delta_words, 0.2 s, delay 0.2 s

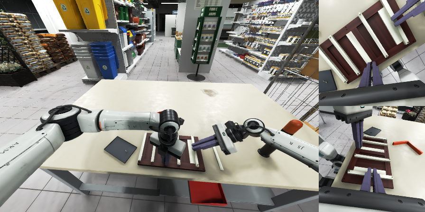R 180 496 299, -75 66 8, 10 -1 100, 7. L 29 502 232, 0 100 -1, 86 0 -51, 6. Base. Head 4 38. Camera 534, 0 61 79, 100 0 0

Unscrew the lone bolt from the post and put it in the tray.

R right 1 down 7 near 2 tipnear 1 tipright 1 open 1 L right 1 away 1 ccw 47 close 6 B500500500 E499500
